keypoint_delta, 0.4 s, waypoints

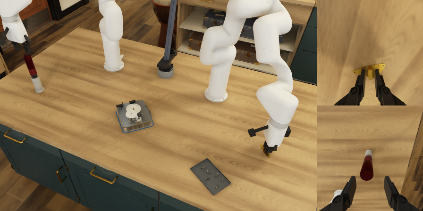R -676 710 1197, 0 100 0, -91 0 42, 60. L 488 947 768, 1 100 0, 6 0 100, 21. Camera 1739, 0 68 74, 100 0 0

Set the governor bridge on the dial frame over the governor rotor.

L500500500499500480501500521
